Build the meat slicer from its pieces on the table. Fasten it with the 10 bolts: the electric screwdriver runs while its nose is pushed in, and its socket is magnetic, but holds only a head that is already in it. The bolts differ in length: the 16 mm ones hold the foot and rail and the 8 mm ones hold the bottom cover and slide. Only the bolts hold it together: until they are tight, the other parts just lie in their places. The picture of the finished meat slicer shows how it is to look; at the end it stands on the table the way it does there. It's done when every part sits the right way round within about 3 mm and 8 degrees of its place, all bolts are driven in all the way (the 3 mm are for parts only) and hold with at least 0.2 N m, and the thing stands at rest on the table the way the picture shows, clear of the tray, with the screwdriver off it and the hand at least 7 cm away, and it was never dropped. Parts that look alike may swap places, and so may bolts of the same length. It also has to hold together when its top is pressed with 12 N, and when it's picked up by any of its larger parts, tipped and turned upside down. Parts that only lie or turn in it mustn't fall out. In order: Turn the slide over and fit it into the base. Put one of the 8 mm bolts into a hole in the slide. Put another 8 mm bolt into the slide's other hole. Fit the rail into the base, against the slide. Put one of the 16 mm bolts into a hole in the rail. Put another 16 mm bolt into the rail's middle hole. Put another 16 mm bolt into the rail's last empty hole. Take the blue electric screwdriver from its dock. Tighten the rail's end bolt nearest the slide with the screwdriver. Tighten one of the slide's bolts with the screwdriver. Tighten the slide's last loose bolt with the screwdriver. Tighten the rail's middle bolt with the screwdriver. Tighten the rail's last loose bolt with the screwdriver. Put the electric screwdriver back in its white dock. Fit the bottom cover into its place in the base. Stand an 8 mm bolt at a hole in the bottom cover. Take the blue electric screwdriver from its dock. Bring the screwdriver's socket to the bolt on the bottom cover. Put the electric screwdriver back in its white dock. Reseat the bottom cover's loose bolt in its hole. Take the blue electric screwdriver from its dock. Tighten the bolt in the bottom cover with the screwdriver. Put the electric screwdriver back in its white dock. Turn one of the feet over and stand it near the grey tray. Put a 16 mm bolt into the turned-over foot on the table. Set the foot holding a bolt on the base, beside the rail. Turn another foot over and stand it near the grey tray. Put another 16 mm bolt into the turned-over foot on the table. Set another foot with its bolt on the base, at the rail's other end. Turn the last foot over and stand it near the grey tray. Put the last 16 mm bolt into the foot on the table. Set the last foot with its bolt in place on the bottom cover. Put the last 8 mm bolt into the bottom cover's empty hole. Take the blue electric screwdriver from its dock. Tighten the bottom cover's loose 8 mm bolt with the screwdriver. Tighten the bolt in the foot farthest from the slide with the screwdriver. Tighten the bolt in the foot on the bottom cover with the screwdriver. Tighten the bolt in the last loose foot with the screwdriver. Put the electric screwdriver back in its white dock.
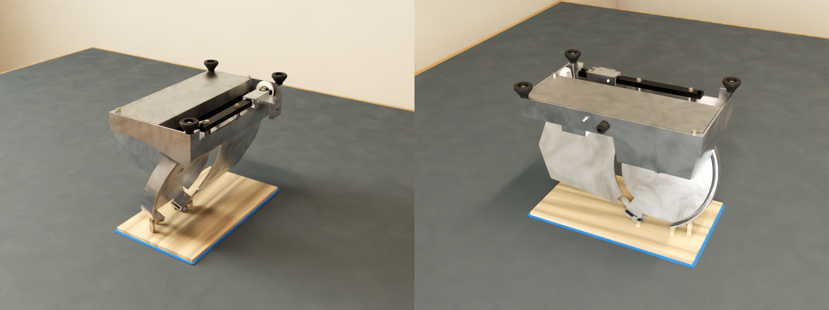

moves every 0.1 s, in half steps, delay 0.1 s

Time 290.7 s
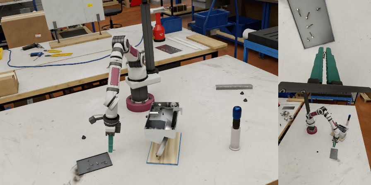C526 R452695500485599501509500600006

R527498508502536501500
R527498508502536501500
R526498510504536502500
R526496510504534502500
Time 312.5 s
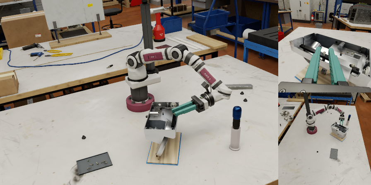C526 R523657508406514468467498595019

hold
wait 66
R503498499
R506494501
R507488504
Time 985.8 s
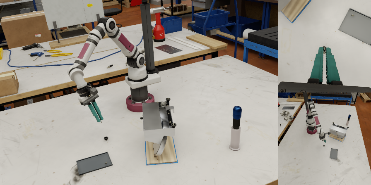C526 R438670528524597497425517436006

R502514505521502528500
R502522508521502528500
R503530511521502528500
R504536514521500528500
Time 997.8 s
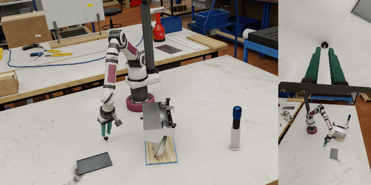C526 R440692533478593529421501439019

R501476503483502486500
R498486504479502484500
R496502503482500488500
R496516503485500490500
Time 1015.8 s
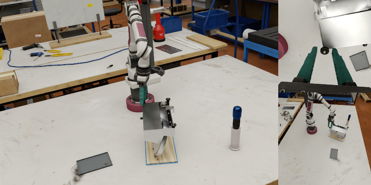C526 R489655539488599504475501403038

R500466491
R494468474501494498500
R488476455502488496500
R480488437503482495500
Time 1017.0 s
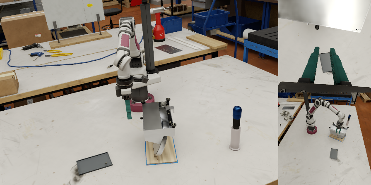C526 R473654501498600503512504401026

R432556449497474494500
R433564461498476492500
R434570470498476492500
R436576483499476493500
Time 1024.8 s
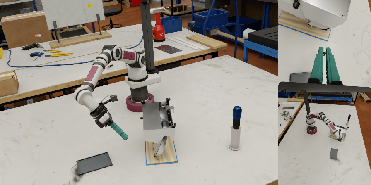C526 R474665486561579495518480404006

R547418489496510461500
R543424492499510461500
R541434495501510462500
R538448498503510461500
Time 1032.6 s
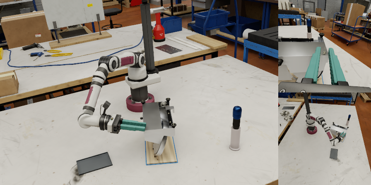C526 R493657485598514483483499401019

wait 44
R500498500
R499496502
R495492502
R493488501
R495480502
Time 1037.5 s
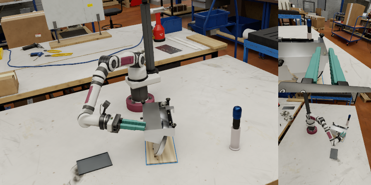C526 R493656485598514483483499401019

R502472501501498503500
R517468498499494506500
R538466494497490510500
R563470494497488514500
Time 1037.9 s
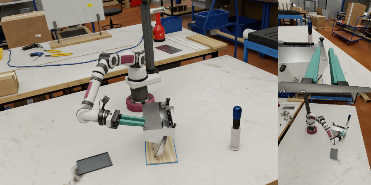C526 R494650485598517485485498401019

R582472493498486517500
R591478493498484517500
R595484498498484517531
R598490500498486517500
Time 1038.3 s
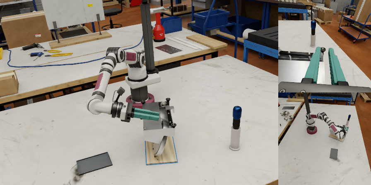C526 R512644484595529497498495400019

R598496501496488516500
R598500504496488516500
R596504508498490515500
R595512514499490513500
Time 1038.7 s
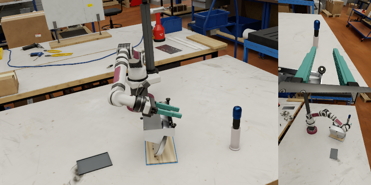C526 R533644484591541505509493401050

R595518518502490513500
R592524524502492513500
R587528528503492511500
R585532529504494509500
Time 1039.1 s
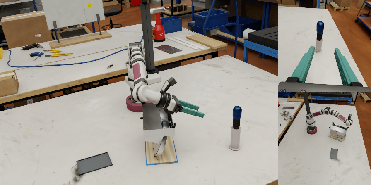C526 R551647488586549511516495401050

R579536527504494509500
R567540523503496506500
R559542517503498504500
R548538513
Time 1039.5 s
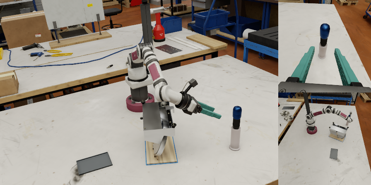C526 R568655494582554517521499402050

R536532509
R523524504
R513514501
R506506501
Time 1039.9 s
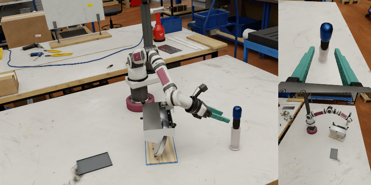C526 R576661496582555518521500402050

hold
R500500500
hold
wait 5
R504502500
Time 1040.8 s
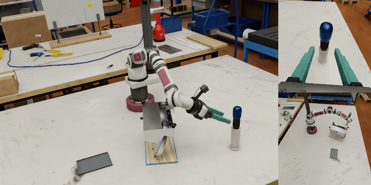C526 R577662496582555517521499402050

R511506501
R519512503
R526516507499500502500
R535520508
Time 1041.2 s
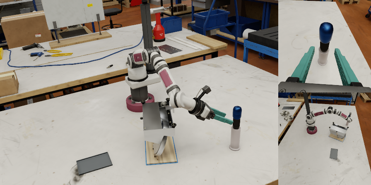C526 R580664497582555518521500402050

R541524509
R539526508
R536524506
R529518505
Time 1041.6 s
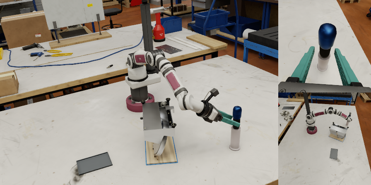C526 R589670499581555518521499402050

R520514504
R512508502
R507504499
hold
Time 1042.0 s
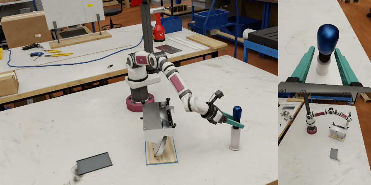C526 R592672500582555517521499402050

hold
R500500500500500500460
R500500500500500500460
R500500500500500500460
R500500500500500500460
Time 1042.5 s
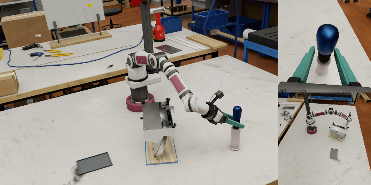C526 R592672500582555517521499402033

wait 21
R500498500
R500494500
R500484500
R500468500
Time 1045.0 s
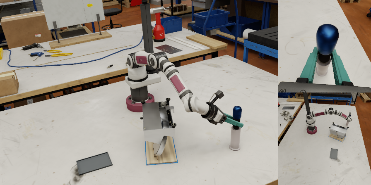C526 R593672500581555517521499402030

R500450500
R500434500
R498424499
R498418499
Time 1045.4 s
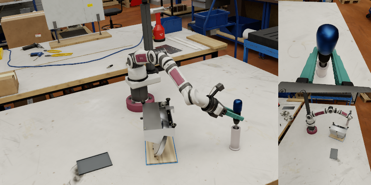C526 R593662500581556517521499402030

R494416494498502499500
R484418487496504498500
R471426477496506498500
R457434467495508497500
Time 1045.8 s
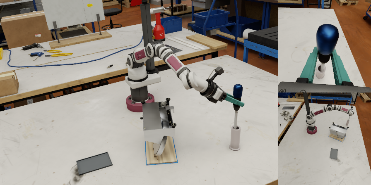C526 R590642498582556514519498402030

R443440459495512497500
R428446456495516497500
R419452457495516497500
R413458459494516499500
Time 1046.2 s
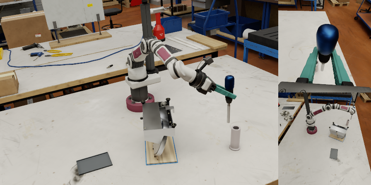C526 R576630488584554504509493401030

R409464461496518500500
R407468465498518499500
R405474470500518500500
R401478477502520501500
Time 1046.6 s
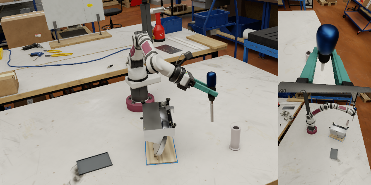C526 R557622480584553491496491401030

R399484485504520502500
R397488491504520500500
R397490496504520500500
R396490502506520501500
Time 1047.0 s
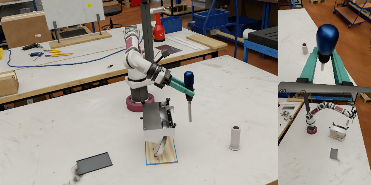C526 R535619477582553480480493402030

R397492509506520501500
R398492515507520499500
R399492517505520498500
R406494517504520500500
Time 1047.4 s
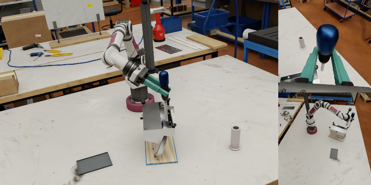C526 R512616479579554469465497406030

R420500517504518500500
R439506514502514501500
R460510510502508501500
R481512505502504501500
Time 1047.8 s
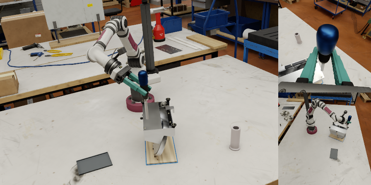C526 R496617482574554461454499411030

R494510503
R497504501
hold
hold
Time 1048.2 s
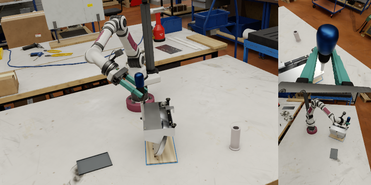C526 R495618483574555461453499412030

hold
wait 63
R500502500
R502508501
R501516503
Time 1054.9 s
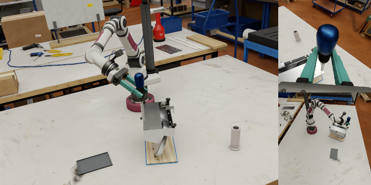C526 R495619483574555461453499412030

R499522502
R499526502
R500526500
R500520500
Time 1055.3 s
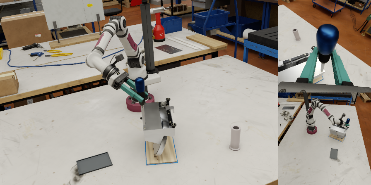C526 R495625483574554461453499412030

R499516502
R499510502
hold
hold
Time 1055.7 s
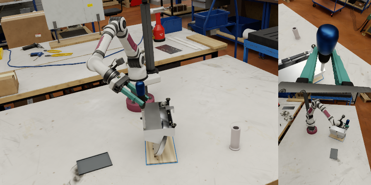C526 R495627483574555461453499412030

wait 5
R500500500
R499500497
hold
R500502500
R500504500
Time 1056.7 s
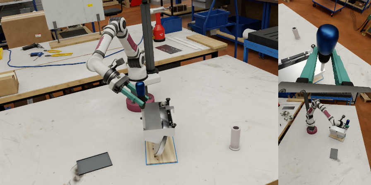C526 R495627483574555461453499412030

R500502500
hold
hold
hold
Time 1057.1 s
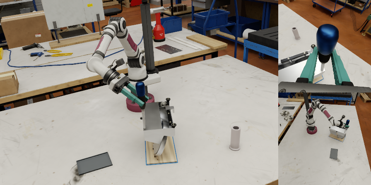C526 R495628483574554460453499412030

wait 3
R500504500
hold
R500504500
R500506500
hold
hold
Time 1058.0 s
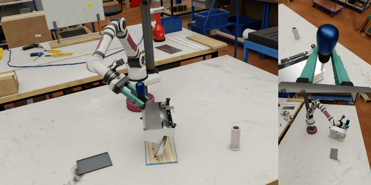C526 R495628483574554460453499412030

R499504502
hold
R500504500
R500506500
